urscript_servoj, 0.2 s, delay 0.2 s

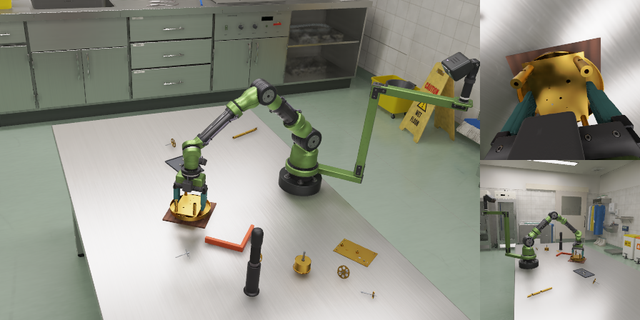R joints 37 41 -3 89 -13 59 -66, 368 -307 40, 0 -1 -100, 15 -99 1, 86. Camera 1715 333 1079, -82 -28 -50, -36 93 7
servoj([0.6498, 0.7072, -0.0608, 1.5553, -0.2268, 1.0272, -1.1499])
rq_move(22)

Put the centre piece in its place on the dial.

servoj([0.6495, 0.7040, -0.0611, 1.5536, -0.2286, 1.0329, -1.1514])
rq_move(0)
